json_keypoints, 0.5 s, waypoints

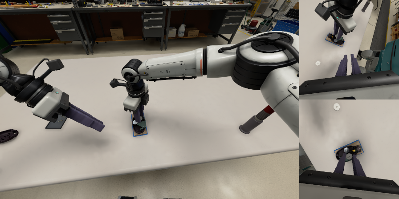R 458 62 61, 0 -1 -100, 94 -34 0, 26. L 340 181 181, -1 -58 -82, -70 -58 41, 15. Base. Head 2 47. Camera 150 3 522, 68 2 -73, 3 -100 0
{"right": {"points": [458.4, 62.6, 181.0, 436.6, 69.6, 61.0, 479.7, 54.2, 61.0]}, "left": {"points": [340.4, 250.5, 279.3, 327.5, 171.1, 188.5, 352.0, 191.2, 174.1]}, "base": [0.0, 0.0, 0.000], "head": [0.033, 0.824]}

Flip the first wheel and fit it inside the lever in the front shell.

{"right": {"points": [458.0, 64.8, 178.1, 448.4, 66.7, 58.1, 467.2, 60.0, 58.1]}, "left": {"points": [340.2, 250.4, 279.1, 327.2, 171.0, 188.4, 351.8, 191.2, 174.0]}}
